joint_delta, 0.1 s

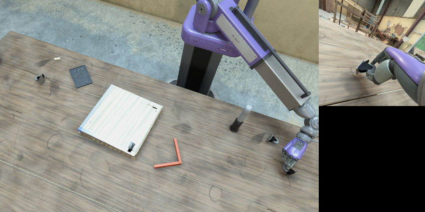R joints -60 72 233 -61 -70 115, 561 563 66, 39 6 -92, 81 -49 32, 4, tips 15 35 122, 15 76 123, 7 33 70, -8 28 64, -17 31 57. Torso joints 690. Base. Camera 1111 70 1107, -52 -14 -85, -34 94 5

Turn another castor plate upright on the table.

R501502499492515410496t502521492i502478496m500500500r500500500l500500500
